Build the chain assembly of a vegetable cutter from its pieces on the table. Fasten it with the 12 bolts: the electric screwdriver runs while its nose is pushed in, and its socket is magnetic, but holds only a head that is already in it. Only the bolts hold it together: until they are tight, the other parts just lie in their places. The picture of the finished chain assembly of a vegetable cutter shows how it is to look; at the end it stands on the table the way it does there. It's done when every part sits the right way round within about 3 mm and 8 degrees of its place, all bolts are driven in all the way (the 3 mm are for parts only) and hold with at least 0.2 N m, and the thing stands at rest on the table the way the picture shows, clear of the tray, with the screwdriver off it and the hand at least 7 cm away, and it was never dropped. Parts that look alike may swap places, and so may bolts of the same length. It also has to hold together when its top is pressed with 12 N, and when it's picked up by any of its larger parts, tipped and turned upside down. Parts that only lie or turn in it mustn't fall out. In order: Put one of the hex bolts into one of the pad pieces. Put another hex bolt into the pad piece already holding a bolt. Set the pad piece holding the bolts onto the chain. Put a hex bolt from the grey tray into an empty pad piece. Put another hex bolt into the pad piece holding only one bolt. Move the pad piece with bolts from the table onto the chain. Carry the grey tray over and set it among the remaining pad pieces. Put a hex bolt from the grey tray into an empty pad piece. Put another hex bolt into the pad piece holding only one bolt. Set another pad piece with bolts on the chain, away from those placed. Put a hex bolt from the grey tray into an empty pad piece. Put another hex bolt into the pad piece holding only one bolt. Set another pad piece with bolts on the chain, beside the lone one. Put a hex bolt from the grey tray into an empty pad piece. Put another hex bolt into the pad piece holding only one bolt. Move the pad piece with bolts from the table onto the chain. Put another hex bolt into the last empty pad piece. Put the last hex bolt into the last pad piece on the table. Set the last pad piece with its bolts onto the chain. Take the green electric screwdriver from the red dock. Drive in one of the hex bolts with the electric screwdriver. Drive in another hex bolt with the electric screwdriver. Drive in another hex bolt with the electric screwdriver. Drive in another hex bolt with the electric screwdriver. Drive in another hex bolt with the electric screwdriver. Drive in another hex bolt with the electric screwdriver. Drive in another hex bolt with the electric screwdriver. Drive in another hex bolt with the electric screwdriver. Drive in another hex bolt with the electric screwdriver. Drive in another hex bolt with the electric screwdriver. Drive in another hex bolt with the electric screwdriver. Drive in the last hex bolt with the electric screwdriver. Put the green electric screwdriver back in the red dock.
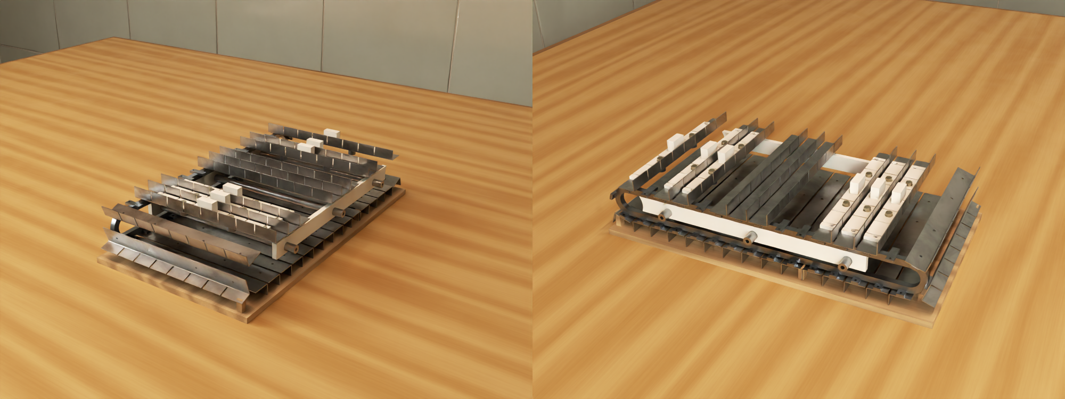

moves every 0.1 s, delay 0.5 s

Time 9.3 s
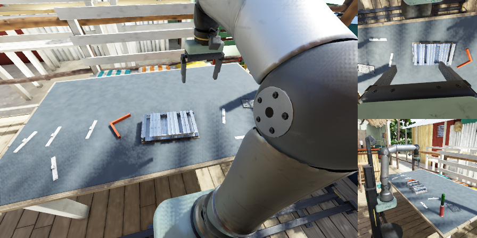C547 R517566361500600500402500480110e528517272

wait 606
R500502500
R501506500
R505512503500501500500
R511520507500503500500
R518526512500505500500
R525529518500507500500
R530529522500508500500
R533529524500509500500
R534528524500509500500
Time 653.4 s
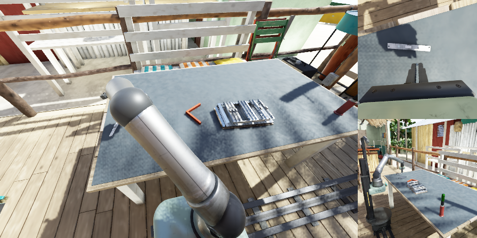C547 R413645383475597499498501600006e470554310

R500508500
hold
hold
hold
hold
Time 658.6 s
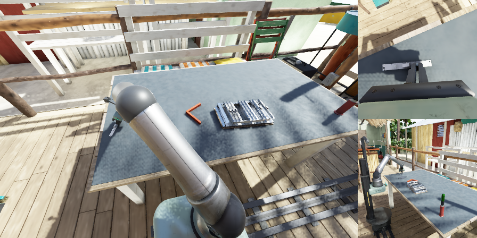C547 R404653383453588505511500599006e471554314

R502501501
R501501502
hold
R499501502
R498502502
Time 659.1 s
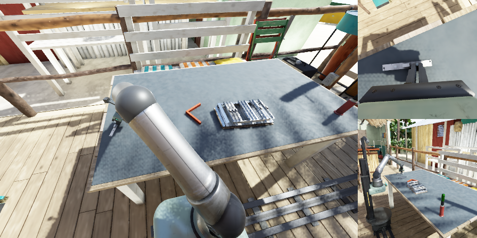C547 R404654383453588505511500599006e471554314

hold
hold
hold
hold
hold
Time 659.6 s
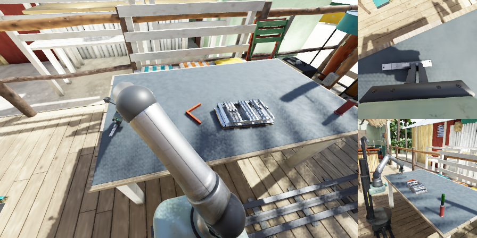C547 R404654383453588505511501599006e471554314

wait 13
R499502500500500500504
hold
hold
hold
R499501501
R499497501
R499493501
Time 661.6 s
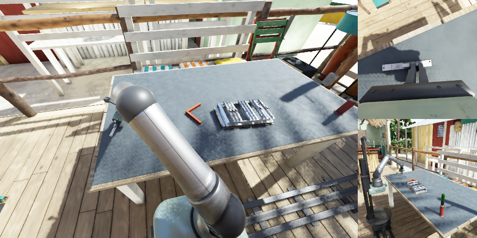C547 R404654383453588505511501599010e471555314

R500488500500500499500
R499487498500499497513
R498489494499499491500
R498492492498500485500
R496495489498499480500
R497497488498499478500
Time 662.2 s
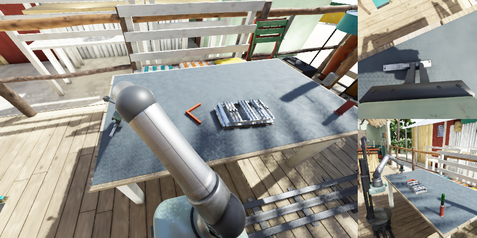C547 R404652384454588505511501599010e471554314

R497498489499500480500
R498499492499500484500
R499501495499500489500
R499502497499500493500
hold
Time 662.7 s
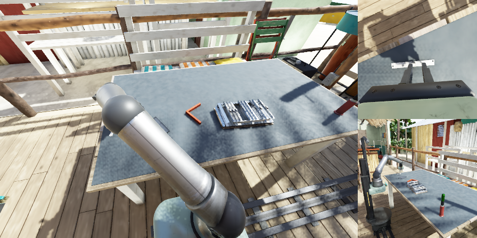C547 R403647379481598501510501600023e462560307

hold
hold
hold
hold
hold
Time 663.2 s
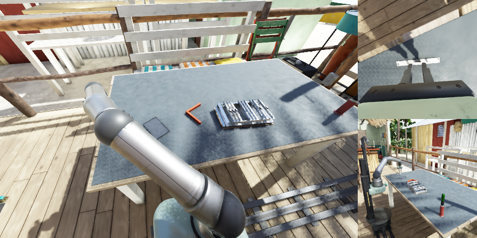C547 R402647376500600500510500600023e456567306

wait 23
R500501500
R500504500
R500507501
R500509501
R499509501
R500508501
R501506500
hold
